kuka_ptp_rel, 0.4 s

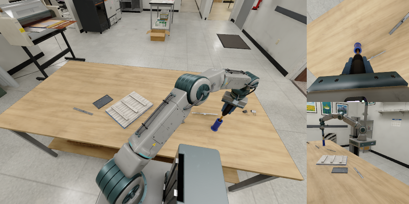R joints 123 57 -27 56 24 72 -36, -416 -472 207, 1 0 -100, 93 -37 1, 30. Torso joints 535. Base. Head -80 47. Camera -63 71 786, 12 -67 -73, -98 -17 0

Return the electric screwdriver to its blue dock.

PTP_REL {A1 0.10, A2 2.44, A3 0.81, A4 1.90, A5 0.70, A6 -4.23, A7 -0.66}
GRIP(19.4)
